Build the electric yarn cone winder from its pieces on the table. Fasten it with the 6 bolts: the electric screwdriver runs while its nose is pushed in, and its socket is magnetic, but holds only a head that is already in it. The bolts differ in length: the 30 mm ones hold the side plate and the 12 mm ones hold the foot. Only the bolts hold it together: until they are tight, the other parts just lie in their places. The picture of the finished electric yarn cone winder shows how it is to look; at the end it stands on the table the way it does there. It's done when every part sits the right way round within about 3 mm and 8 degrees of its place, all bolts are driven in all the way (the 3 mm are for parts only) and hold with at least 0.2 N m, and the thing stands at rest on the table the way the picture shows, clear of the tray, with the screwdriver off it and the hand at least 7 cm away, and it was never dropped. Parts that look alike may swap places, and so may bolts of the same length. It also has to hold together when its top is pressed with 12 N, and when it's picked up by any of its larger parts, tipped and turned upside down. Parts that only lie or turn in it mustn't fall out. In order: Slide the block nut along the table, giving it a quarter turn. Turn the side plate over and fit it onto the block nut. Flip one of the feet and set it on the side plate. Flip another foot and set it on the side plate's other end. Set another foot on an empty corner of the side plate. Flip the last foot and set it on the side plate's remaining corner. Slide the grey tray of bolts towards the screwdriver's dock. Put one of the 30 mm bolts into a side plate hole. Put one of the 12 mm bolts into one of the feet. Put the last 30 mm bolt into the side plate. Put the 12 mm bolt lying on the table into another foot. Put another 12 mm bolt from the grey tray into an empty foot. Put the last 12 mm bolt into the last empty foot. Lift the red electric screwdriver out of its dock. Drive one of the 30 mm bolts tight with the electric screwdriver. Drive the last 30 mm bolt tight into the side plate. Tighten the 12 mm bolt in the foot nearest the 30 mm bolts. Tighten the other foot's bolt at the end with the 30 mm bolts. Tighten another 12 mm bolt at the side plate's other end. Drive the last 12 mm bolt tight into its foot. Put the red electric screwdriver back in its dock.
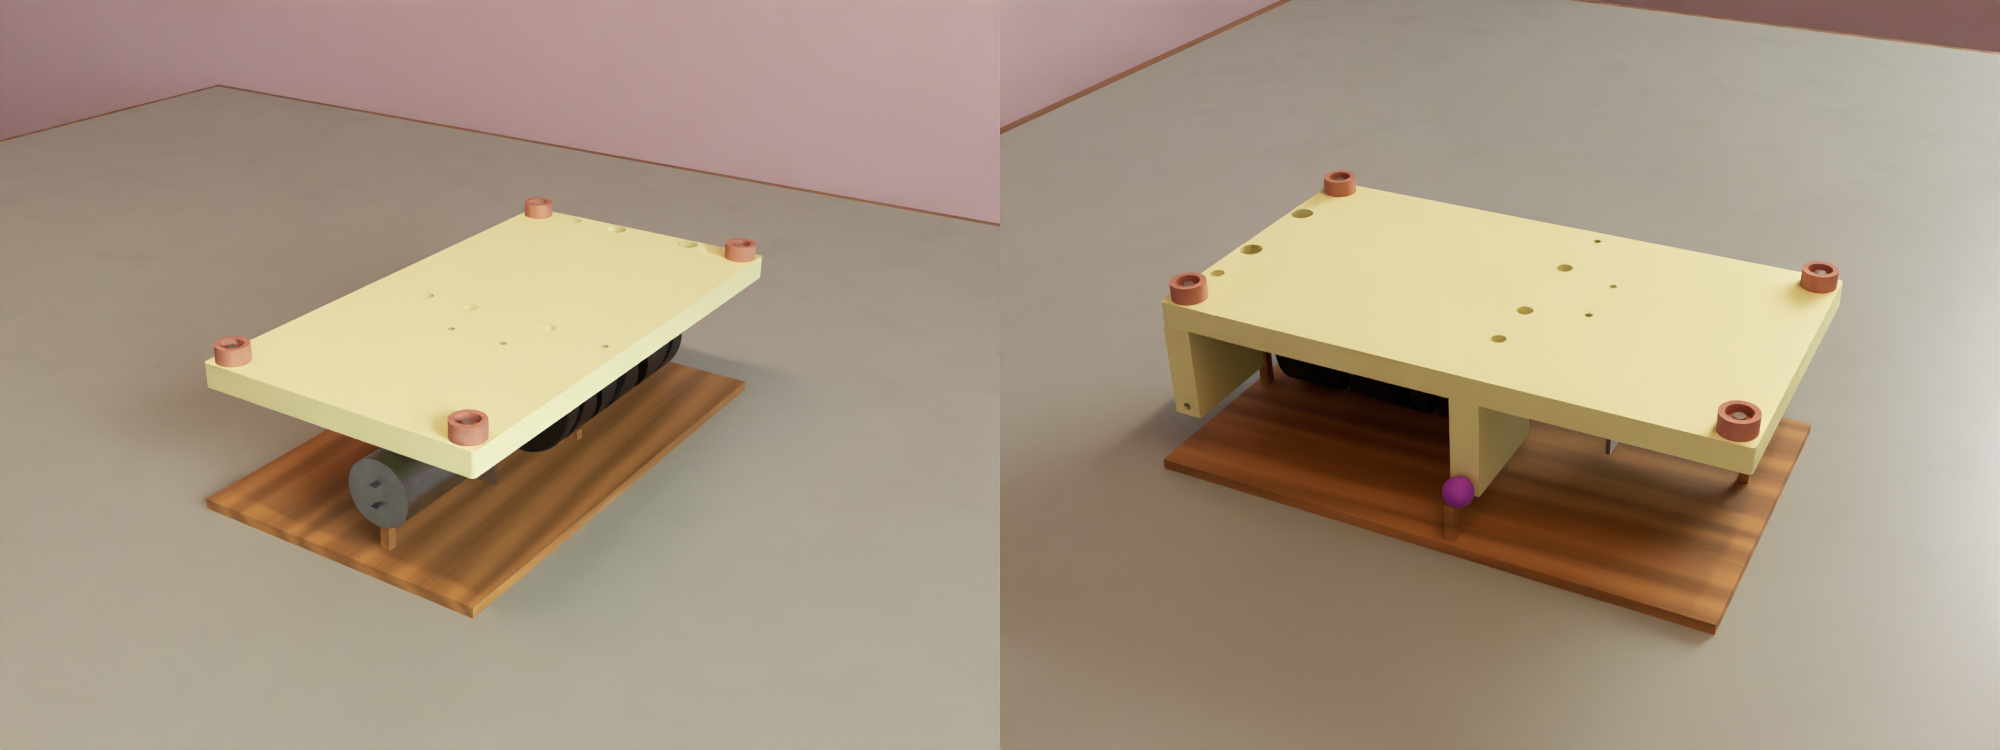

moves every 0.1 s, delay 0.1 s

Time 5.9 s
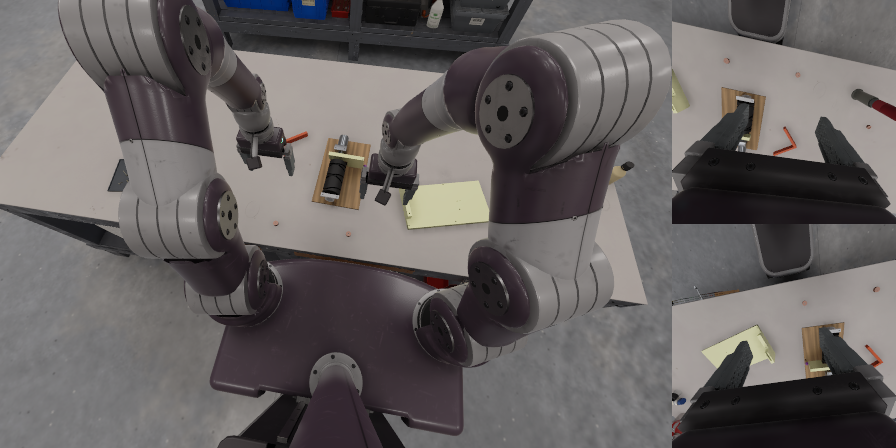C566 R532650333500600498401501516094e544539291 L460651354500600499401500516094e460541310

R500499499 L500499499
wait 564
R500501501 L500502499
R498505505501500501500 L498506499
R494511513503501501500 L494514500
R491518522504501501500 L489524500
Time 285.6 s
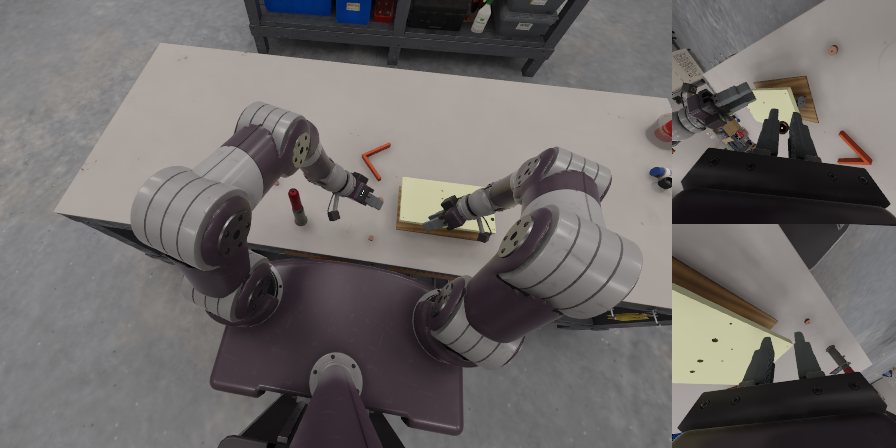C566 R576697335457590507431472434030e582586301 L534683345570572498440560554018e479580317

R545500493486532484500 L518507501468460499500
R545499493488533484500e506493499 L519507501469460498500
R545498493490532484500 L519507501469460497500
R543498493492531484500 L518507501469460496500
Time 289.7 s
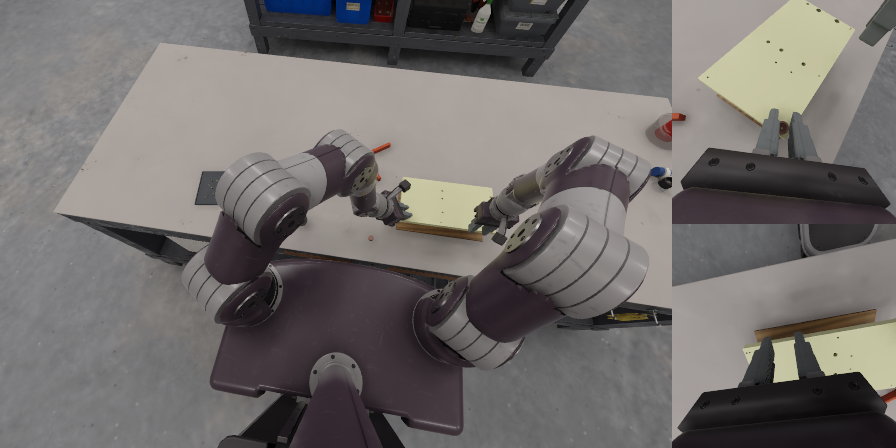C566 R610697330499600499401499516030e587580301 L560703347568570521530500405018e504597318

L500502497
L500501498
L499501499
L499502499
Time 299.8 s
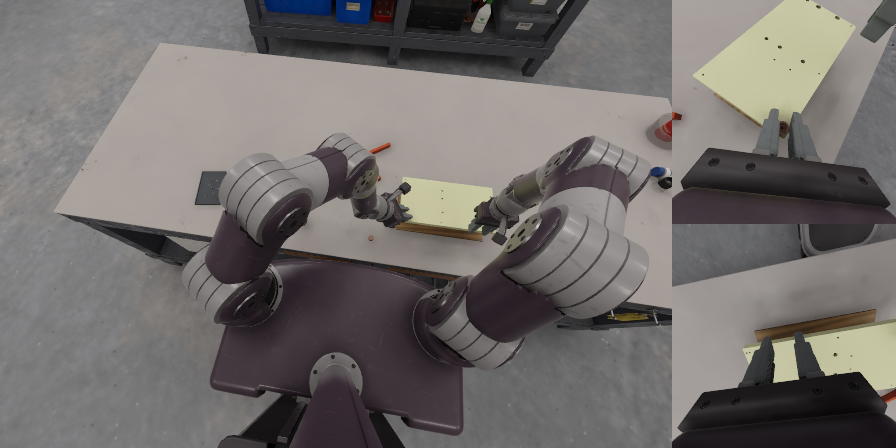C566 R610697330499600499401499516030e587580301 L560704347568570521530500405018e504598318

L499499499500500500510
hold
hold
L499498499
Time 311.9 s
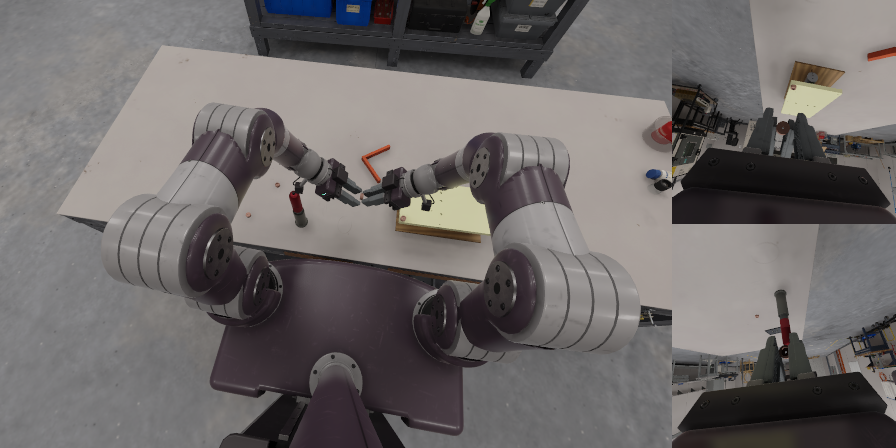C566 R522673344429570511485500401018e559575299 L517673345570571489516500599030e468575312

R502499498 L499499500
R512499497 L495499500
R523500495499502500500 L488499501e495497505
R532502495493511500500 L479499502
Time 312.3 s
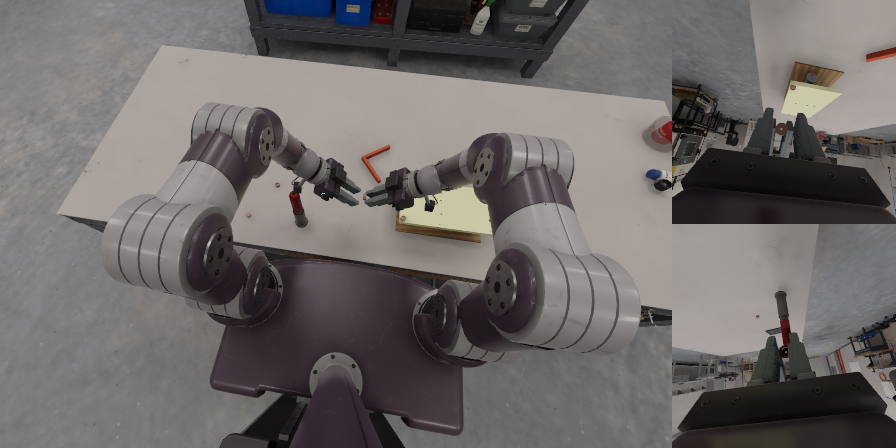C566 R526673344429569511485500401018e560575299 L516673345570571489515500599030e468575312

R537505495486521499500 L473500503
R538508496480531500500 L476500502
R537509497476537501500 L484499501
R536510497475540502500 L492499500
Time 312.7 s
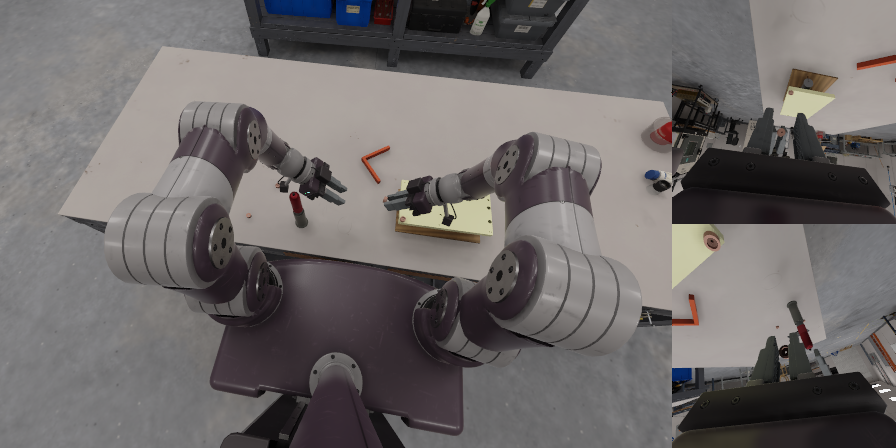C566 R541676342433572519453478415018e568575298 L506674346570570489515500599030e463576314

R536510499477542503500
R536510499478543505500 L500500499
R536510498479543507500
R536510497480543508500
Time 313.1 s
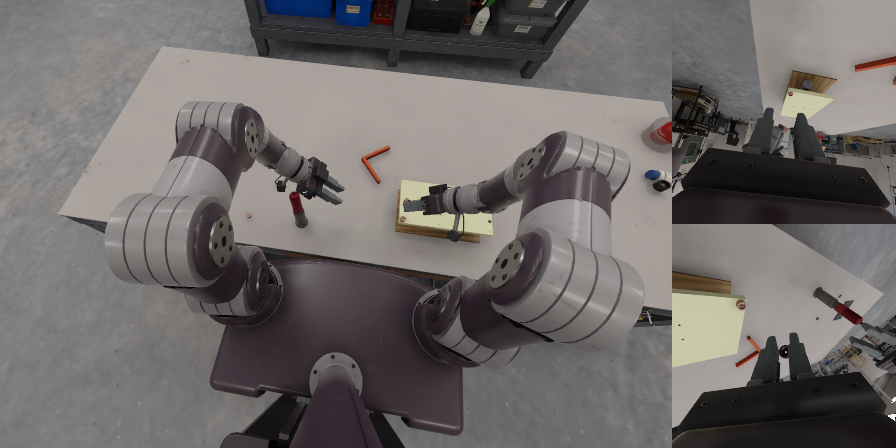C566 R558681342444577532417450475018e576574297 L505674346570570489516500599030e462576314

R536510498481543509500
R536509498483544510500
R536508498484544511500
R536508498485544512500
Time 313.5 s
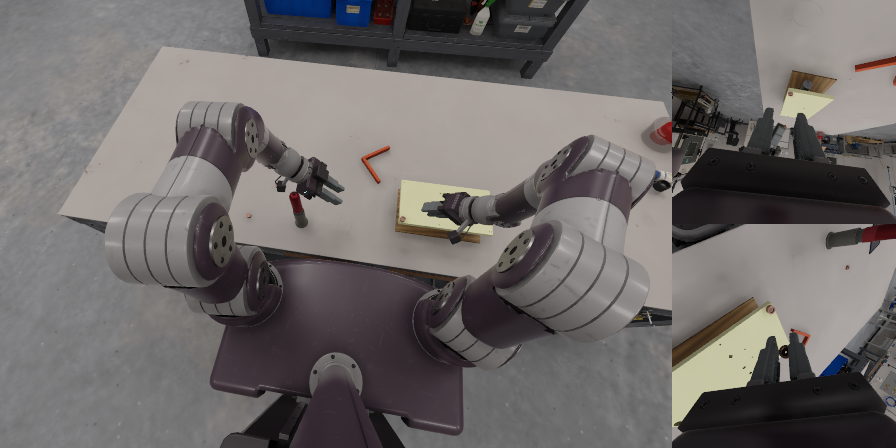C566 R571685341454579542427440533018e582575296 L505674346570571489516500599030e462576314

R536508498487544514500
R537508498489544515500
R537509498490545516500
R537509498491545517500
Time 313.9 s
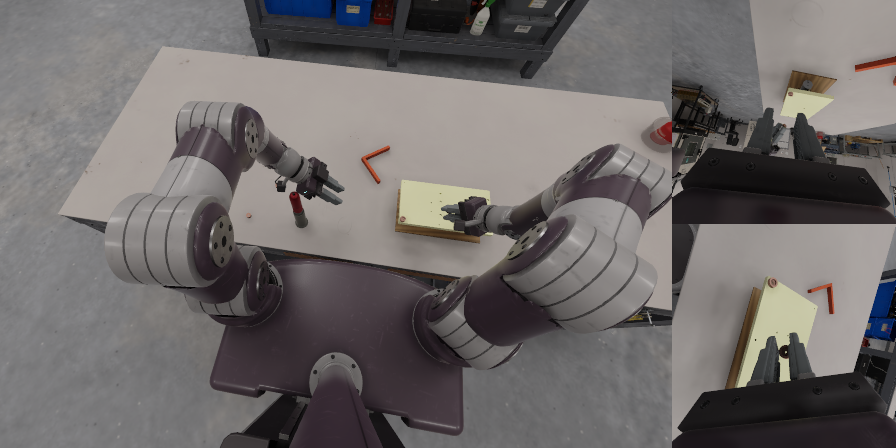C566 R587689341466579551476440576018e590577295 L505674346570571489516500599030e462576314

R536508498493544518500
R536507497495543519500
R536507497496544520500
R536508497497544521500
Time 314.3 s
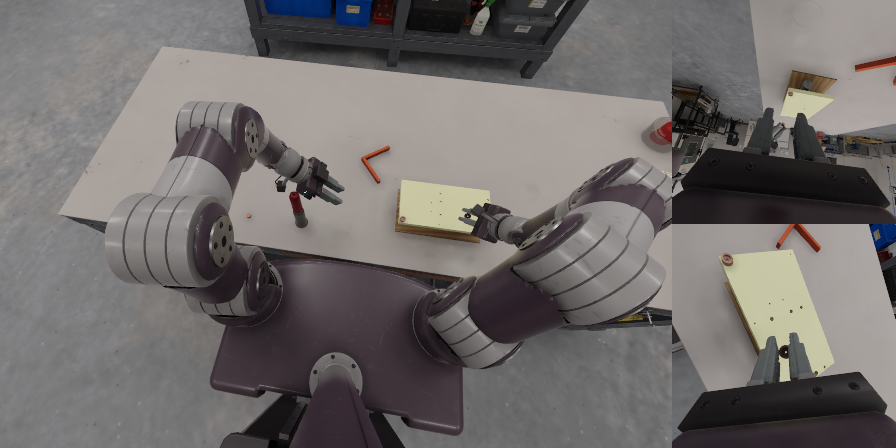C566 R602692341480577560542451577018e597581292 L505674346570571489516500599030e462576314

R537508497499543522500
R537507497501542522500
R536508497502541523500
R533509497503538522500
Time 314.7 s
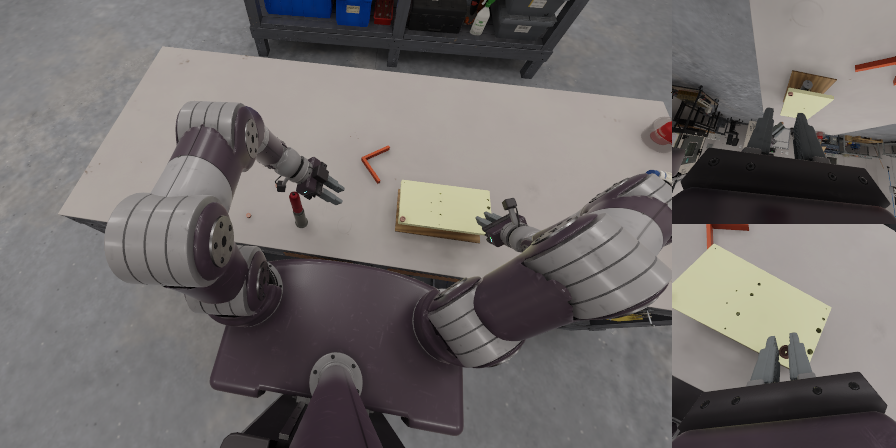C566 R617696340494574567590475535018e605586290 L505674347570571489516500599030e462576314

R528510497504533519500
R519514498503523513500
R511517499502513507500
R504517499501506503500
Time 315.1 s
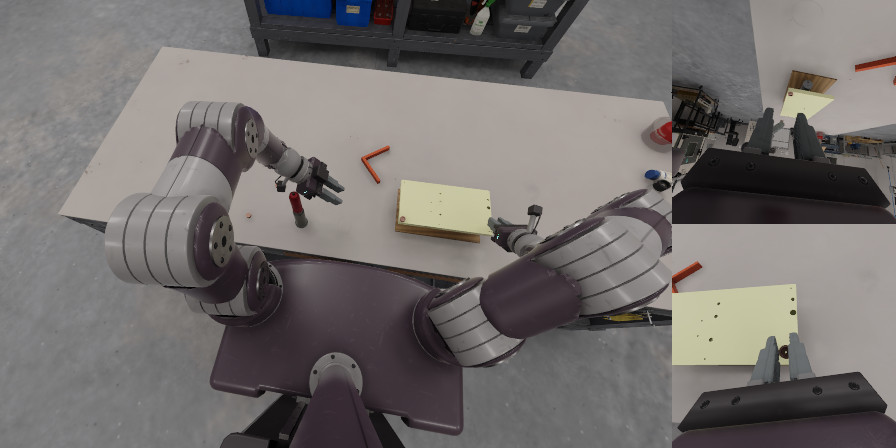C566 R628702339503570571600499497018e610593288 L505674347570571489516500599030e461576314

R501513499
R500507499
R499502499
hold
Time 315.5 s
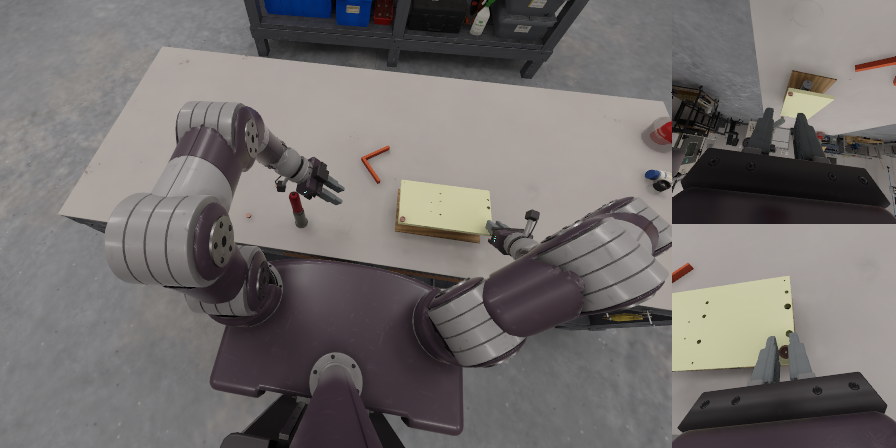C566 R629707339504570571600501493018e611599288 L505674346570571489516500599030e461576314

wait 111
R499498499
R499492499
R499484499
R499483499
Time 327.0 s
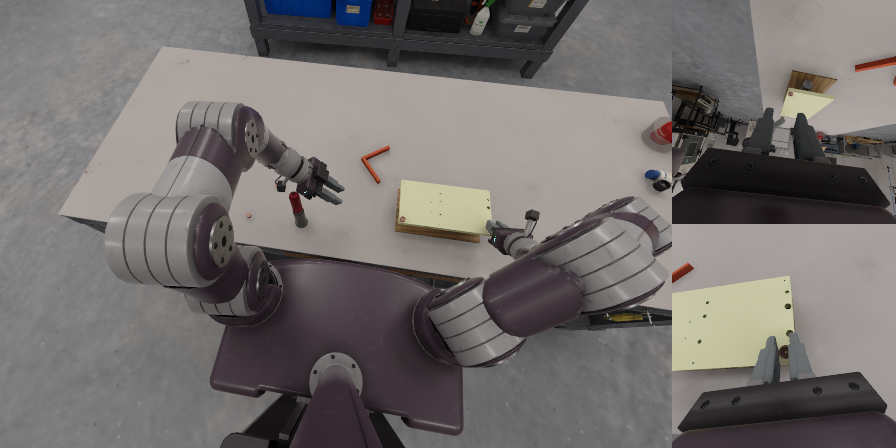C566 R629706339505570571600500493018e611598288 L505674346570571489516500599030e461576314

R499488499
R499499500
R499510500
R499513499
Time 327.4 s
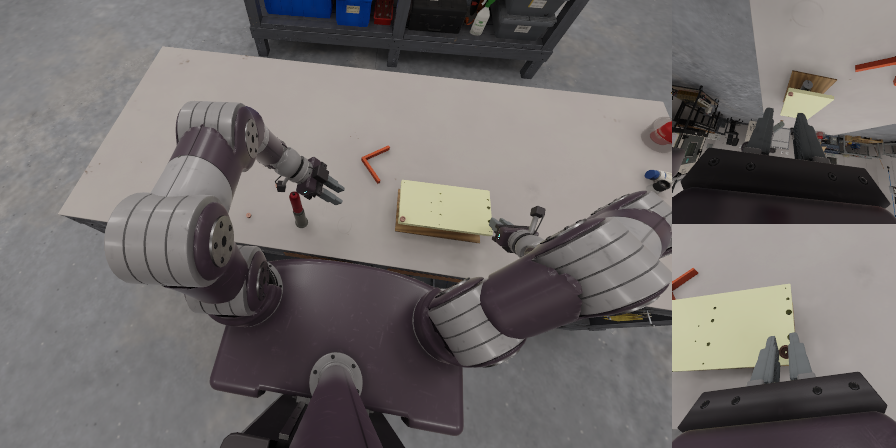C566 R629702339505570571600500493018e611594288 L505674347570571489516500599030e462576314

R500510499
R499506499
hold
R499499499
